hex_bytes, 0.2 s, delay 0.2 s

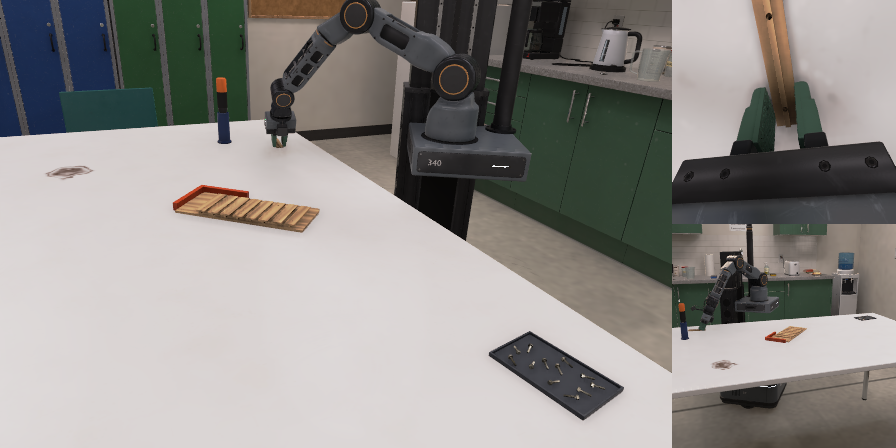R -177 449 1670, -11 91 41, 96 0 27, 22. Base. Camera 469, 1 41 91, 100 -3 0

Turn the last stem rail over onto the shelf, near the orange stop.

82E7FC77D800800800CCC800800800
